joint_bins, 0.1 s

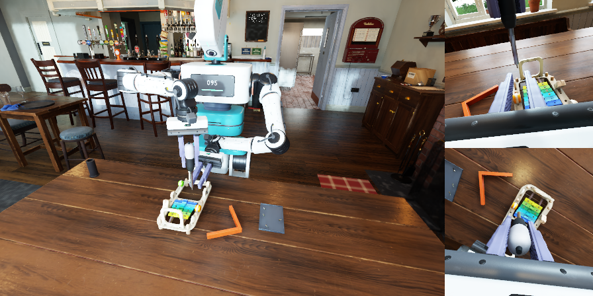R joints 98 9 -93 77 98 -91 47, 484 2 258, 0 0 -100, 36 -93 0, 34. L joints 55 15 -114 115 -26 -102 -74, 444 4 137, 95 -10 -29, -10 -99 1, 25. Torso joints 402. Base. Camera 1101 245 644, -88 -18 -45, -20 98 1

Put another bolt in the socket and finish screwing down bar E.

127 131 123 132 127 133 151 49 127 122 147 127 159 128 118 49 128 128 128 128
